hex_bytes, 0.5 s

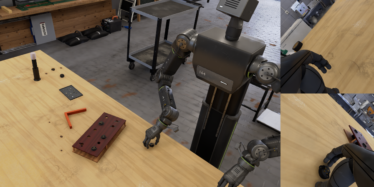R 141 1015 986, -1 100 0, -88 -1 -48, 42, tips 13 12 104, 20 67 105, 5 66 105, -8 34 56, -17 33 50. L 421 885 651, 0 100 0, 85 0 53, 42, tips 12 -12 104, 20 -67 106, 5 -67 105, -8 -34 55, -17 -33 50. Base. Camera 1787, 4 57 82, 100 -8 0

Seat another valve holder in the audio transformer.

7F97F679C8008008007B780480780A8008008008008008008008008008008008008008008008008008007A6800800800800800800800800800800800800800800800800800800
